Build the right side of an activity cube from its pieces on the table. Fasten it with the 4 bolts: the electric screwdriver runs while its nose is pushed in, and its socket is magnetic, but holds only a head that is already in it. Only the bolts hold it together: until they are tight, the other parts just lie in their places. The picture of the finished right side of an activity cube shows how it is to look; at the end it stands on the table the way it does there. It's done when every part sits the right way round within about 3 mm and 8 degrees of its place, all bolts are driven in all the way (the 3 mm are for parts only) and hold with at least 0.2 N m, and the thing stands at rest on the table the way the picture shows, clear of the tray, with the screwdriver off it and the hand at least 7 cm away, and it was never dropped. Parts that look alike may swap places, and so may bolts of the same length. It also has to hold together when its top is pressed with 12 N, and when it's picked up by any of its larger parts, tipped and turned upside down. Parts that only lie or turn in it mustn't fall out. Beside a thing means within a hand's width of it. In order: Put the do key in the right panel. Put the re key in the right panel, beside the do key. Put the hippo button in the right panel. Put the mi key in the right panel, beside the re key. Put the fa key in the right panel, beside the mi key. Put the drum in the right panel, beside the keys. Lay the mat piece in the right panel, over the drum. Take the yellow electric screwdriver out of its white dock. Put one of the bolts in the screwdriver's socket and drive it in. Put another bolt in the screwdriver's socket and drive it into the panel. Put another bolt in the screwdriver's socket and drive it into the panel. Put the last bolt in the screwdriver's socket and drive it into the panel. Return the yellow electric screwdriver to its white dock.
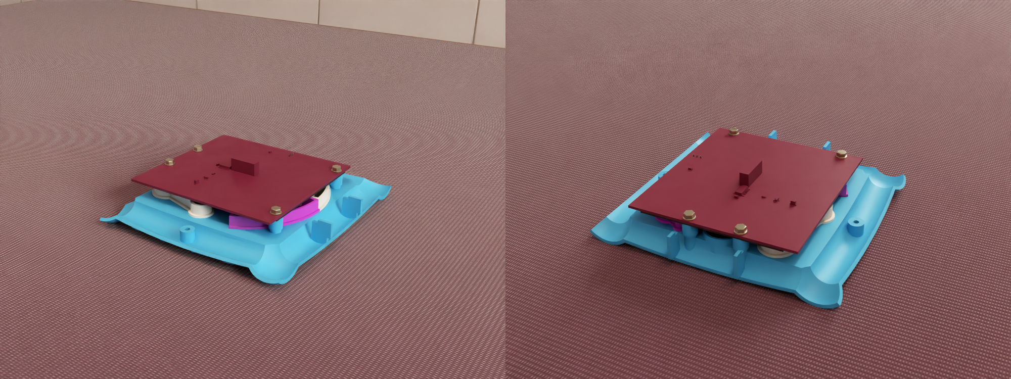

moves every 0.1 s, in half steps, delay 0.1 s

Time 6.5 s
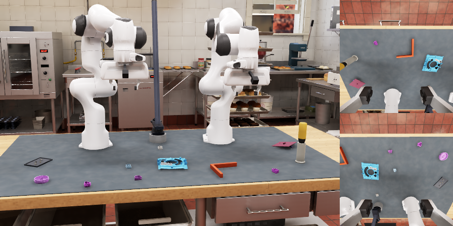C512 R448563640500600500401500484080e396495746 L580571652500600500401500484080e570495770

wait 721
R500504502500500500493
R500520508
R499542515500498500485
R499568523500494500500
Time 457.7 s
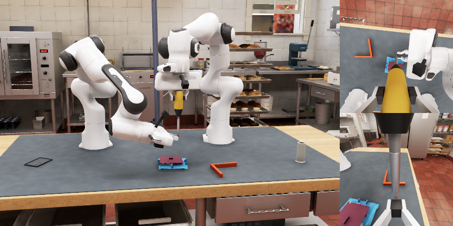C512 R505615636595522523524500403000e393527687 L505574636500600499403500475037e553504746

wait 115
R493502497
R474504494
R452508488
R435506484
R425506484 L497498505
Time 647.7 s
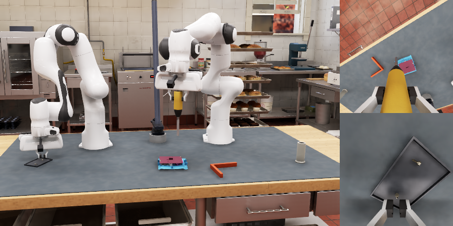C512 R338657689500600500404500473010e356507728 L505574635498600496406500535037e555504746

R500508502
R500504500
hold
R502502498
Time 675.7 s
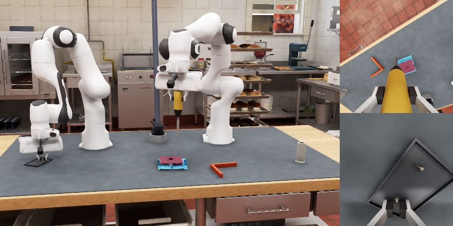C512 R338659688500600500404500473008e355509725 L505574635498600496406500535037e555504746

hold
hold
hold
hold
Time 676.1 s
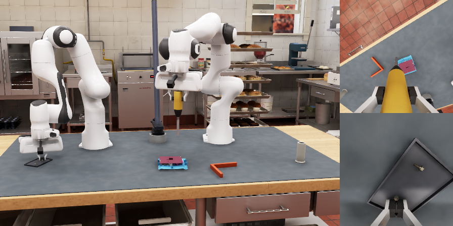C512 R338659688500600500404500473002e355509725 L505574635498600496406500535037e555504746

hold
hold
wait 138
R500500500500500500506
hold
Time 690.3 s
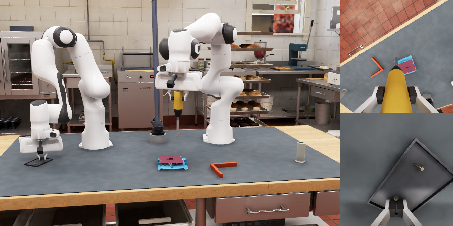C512 R338659688500600500404500473002e355509725 L505574635498600496406500535037e555504746

R500500500500500500495
hold
hold
hold
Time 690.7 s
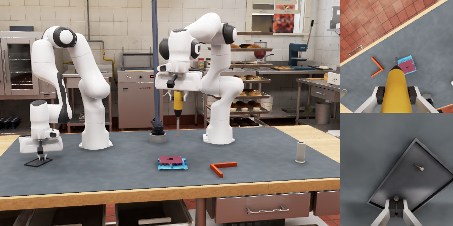C512 R338659688500600500404500473002e355509725 L505574635498600496406500535037e555504746

hold
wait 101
R502484500
R503464497
R511452493
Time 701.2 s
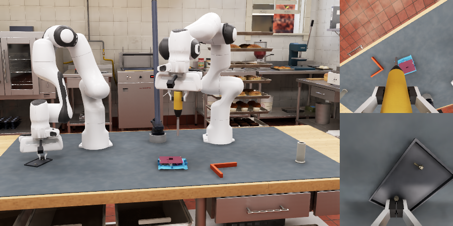C512 R338657688500600500404500473002e355508726 L505574635498600496406500535037e555504746

R523452493502498498500
R531452491501496496500
R531454491501494496500
R533462491503492495500
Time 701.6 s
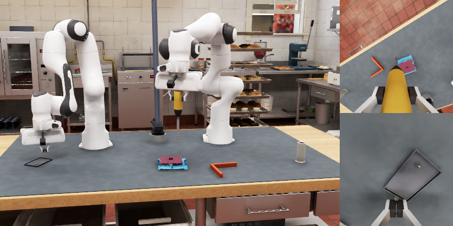C512 R343647686502600500404502471002e367501735 L505574635498600496406500535037e555504746

R537468490503490493500
R539468489502490491500e586490501
R540466485502490489500
R553458480503484485500
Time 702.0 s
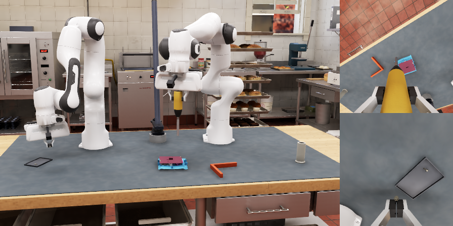C512 R350640685507600502407507465002e386497735 L505574635498600496406500535037e555504746

R572450473503476479500 L500498500
R585444466502472473500
R591446465502472471500e557504532
R593452467500472471500
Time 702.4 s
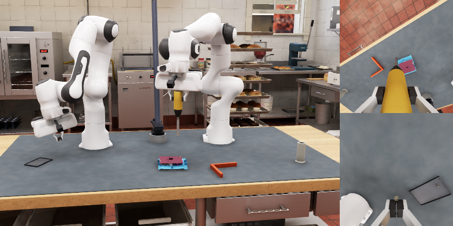C512 R366629679522597506417522449002e402496741 L505574635498600496406500535037e555504746

R595456466498472472500
R597460466497474470500
R601464465495474468500
R601468465493476469500e491498498
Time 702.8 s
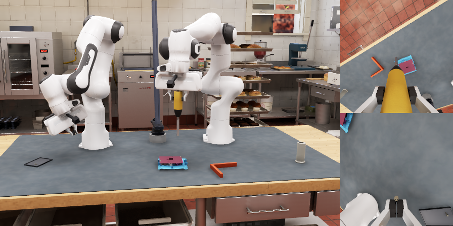C512 R386621672540591510435536433002e408497747 L505574635498600496406500535037e555504746

R600468463493476469500
R600472463493476469500
R601476467491476469500
R601480467489478468500
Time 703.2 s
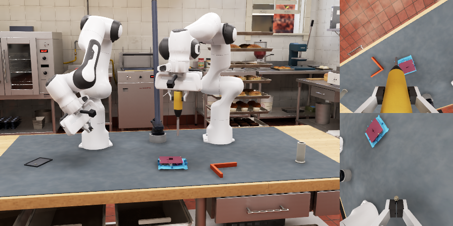C512 R408614664556581514457544421002e406496745 L505574635498600496406500535037e555504746

R604482462489480468500
R606488460489480468500
R608494461487480468500
R607498465485482469500
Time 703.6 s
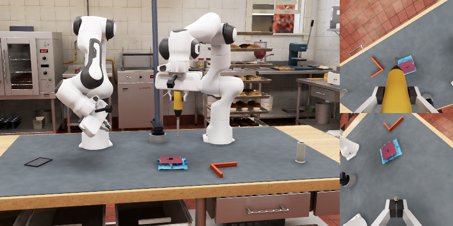C512 R430611656571568518481543412002e398496738 L505574635498600496406500535037e555504746

R607498467485484469500
R606502468485486469500e452526423
R606508468484486467500
R602514469482488467500
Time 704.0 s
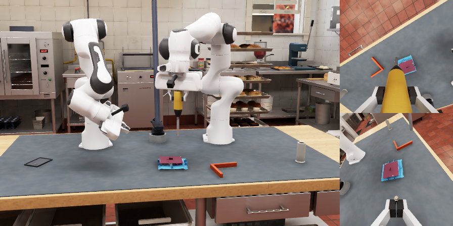C512 R453611649582553521502534406002e389500723 L505574635498600496406500535037e555504746

R602518469483490469500
R602522469483490469500
R602526469480492468500
R600532471480494468500
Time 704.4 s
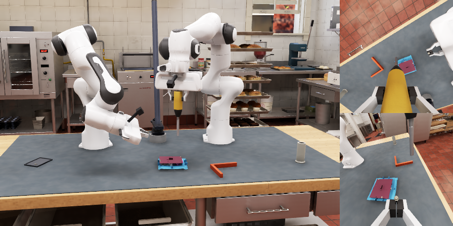C512 R475614642591535523518518403002e380512703 L505574635498600496406500535037e555504746

R599534474483494471500
R596534478487496478500
R591534484491500486500
R574528491496502493500
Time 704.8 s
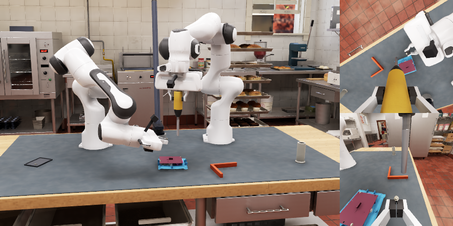C512 R496620637595520524525502403002e381530686 L505574635498600496406500535037e555504746

R551522501500502498500
R527514502
R511510502
hold
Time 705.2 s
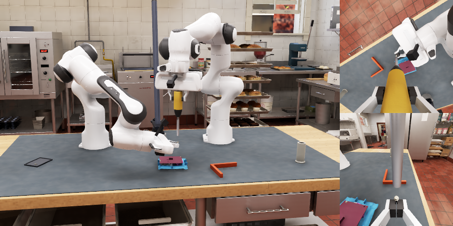C512 R506623636596518523524500403002e387538680 L505574635498600496406500535037e555504746

hold
hold
R500502502
hold
hold
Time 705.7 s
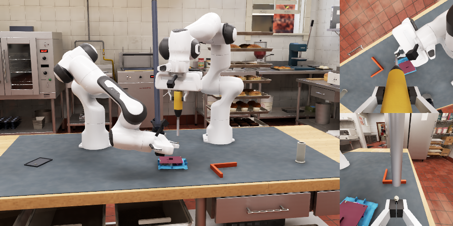C512 R506624636595518523524501403002e387538680 L505574635498600496406500535037e555504746

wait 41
R500496498
R498486498 L500498500500502500500
R498476498 L500498500500504500500
R498472500
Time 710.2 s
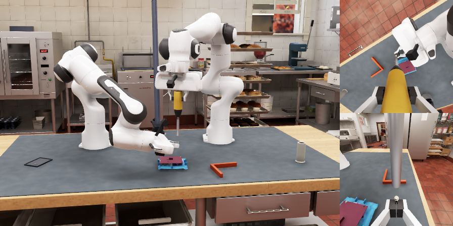C512 R505622636595518523524501403002e387537680 L505574635498600496407500536037e555504746

R498476500
R498486500500500498500
R500494500
hold
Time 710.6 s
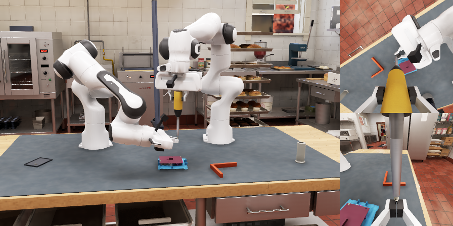C512 R505618636596518523524500403002e386534682 L505574635498600496407500537037e555504746

R500500500
hold
hold
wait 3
R500496500
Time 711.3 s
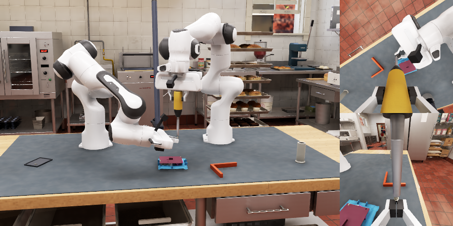C512 R505618636596518523524500403002e386534682 L505574635498600496407500537037e555504746

R500492500
R500492500
R500494500
R502494500
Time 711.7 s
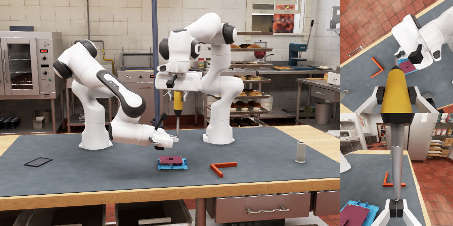C512 R505616636596518523524500403002e386533683 L505574635498600496407500537037e555504746

hold
R504496499
R504498499498500502500
R502498502499500504500
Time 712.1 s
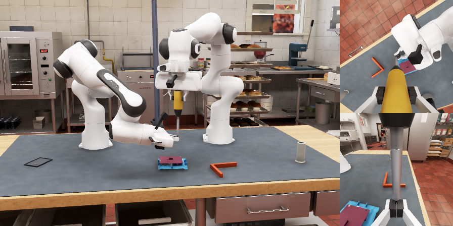C512 R505616636596518523524500403002e386533683 L505574635498600496407500537037e555504746

R498496500499500506500
R498498500499500506500
R498498500497500507500
R498498500497500507500 L500502500500504500500
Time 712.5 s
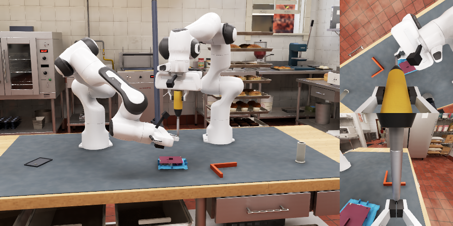C512 R505616636595523523524501403002e387531684 L505574635498600496407500537037e555504746

R498496498497500507500 L500500500500510500500
R498496498 L500500500500512500500
L500502500500512500500
L500500502500512500500
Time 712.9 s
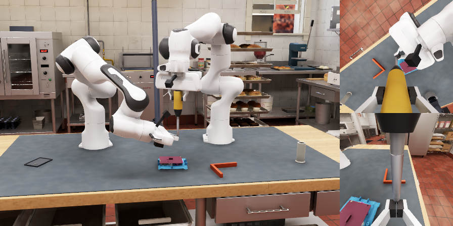C512 R505615636594527523524500403002e388529686 L505574635497600496410499543037e555504745

L500500502500514500500
L500500500500514500500
L500500500502512500500
L500500500502512500500
